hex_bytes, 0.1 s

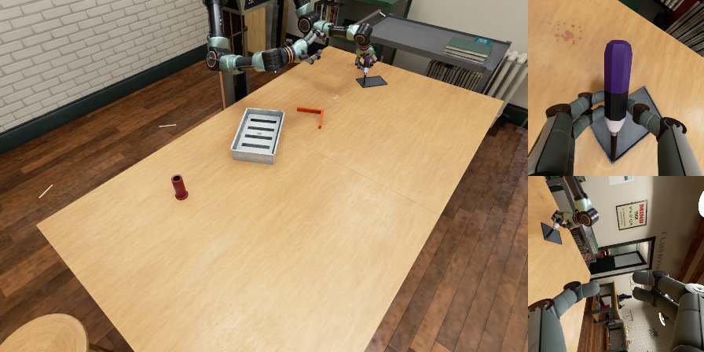R 230 513 1215, 87 -4 49, 3 -99 -13, 40, tips 0 -29 129, 12 28 131, -12 28 131. L 565 806 1618, 34 88 33, 91 -23 -34, 24, tips 0 21 145, 12 -21 146, -12 -21 146. Base. Camera 877, -1 72 69, 100 1 0

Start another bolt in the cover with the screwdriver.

800800800800800800ADA80080080080080080080080080080180A8008C17F27F3EC0800800800800800800800800800800800800
